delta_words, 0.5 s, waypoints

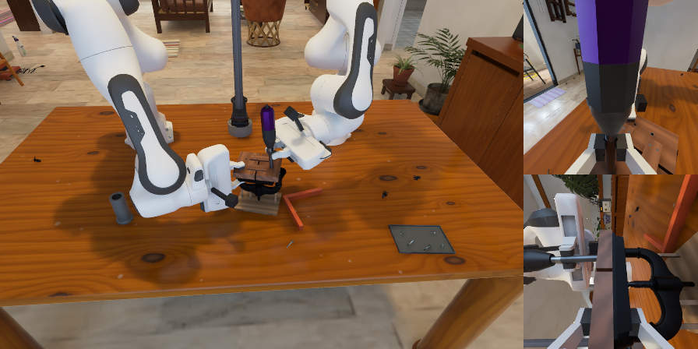R -54 537 670, 89 0 46, 0 100 0, 34. L 35 468 674, -87 17 -47, -48 0 88, 11. Camera 669, 1 63 78, 100 -1 0

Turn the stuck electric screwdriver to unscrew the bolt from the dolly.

R right 0 tipaway 0 close 34 L left 2 away 1 tipaway 0 close 10
